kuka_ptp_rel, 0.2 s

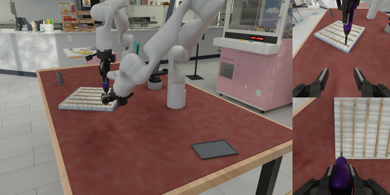R joints 60 49 7 55 -5 75 -87, 408 193 174, 2 0 -100, -56 -83 -1, 35. L joints -66 57 -47 101 -7 60 121, 434 380 119, 0 -77 -64, -100 0 0, 60. Camera 730 1251 489, -44 -82 -36, -88 47 0

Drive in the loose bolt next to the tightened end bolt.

R: GRIP(0.2)
